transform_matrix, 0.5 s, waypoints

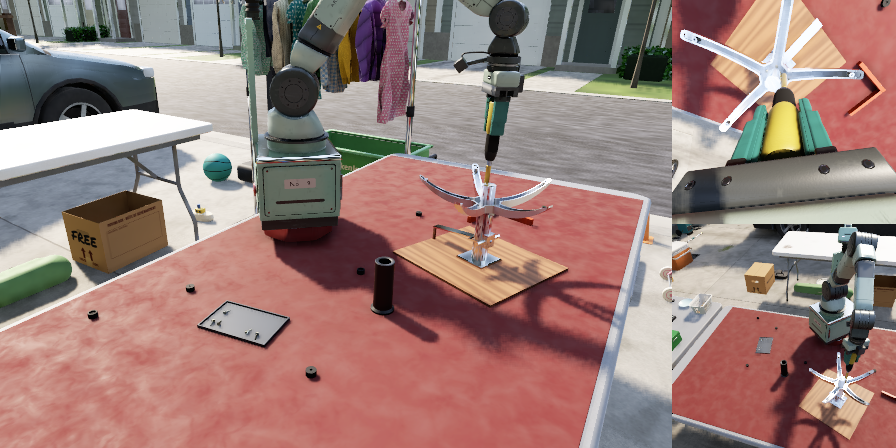R 416 -254 322, -1 -1 -100, 17 99 -1, 34. Camera -134 -1239 548, 18 90 -40, 98 -19 1
matrix: -0.985 0.170 -0.007 0.416 0.170 0.985 -0.013 -0.254 0.005 -0.014 -1.000 0.322; gripper: 0.034

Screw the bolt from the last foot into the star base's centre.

matrix: -0.985 0.170 -0.011 0.418 0.170 0.985 -0.013 -0.255 0.009 -0.014 -1.000 0.323; gripper: 0.000
